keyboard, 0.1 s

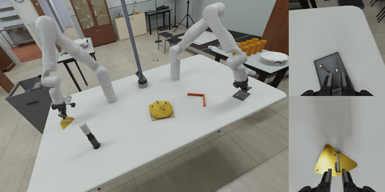R -708 664 693, -25 97 -1, 24 5 -97, 20. L 650 679 794, 48 87 12, 25 -1 -97, 14. Camera 749, -9 63 78, 99 14 0

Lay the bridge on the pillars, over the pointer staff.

R> a1 f3 s1
